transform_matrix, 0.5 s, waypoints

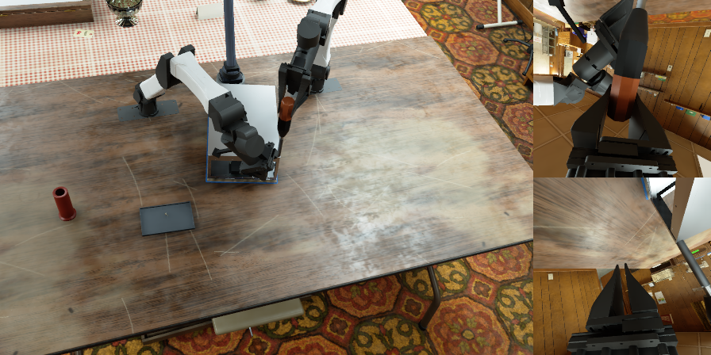R 523 -46 900, 23 63 -74, -83 53 19, 10. L 451 24 1070, 76 -55 -34, 58 81 -1, 34. Camera 1401 -410 2071, -58 25 -78, 29 95 9
right matrix: -0.508 -0.829 0.234 0.523 -0.568 0.526 0.632 -0.046 -0.647 0.188 -0.739 0.900; gripper: 0.010
left matrix: -0.278 0.581 0.765 0.451 0.188 0.814 -0.550 0.024 -0.942 -0.009 -0.336 1.070; gripper: 0.034

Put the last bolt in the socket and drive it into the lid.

left matrix: -0.284 0.581 0.763 0.451 0.195 0.814 -0.547 0.024 -0.939 -0.007 -0.345 1.079; gripper: 0.023
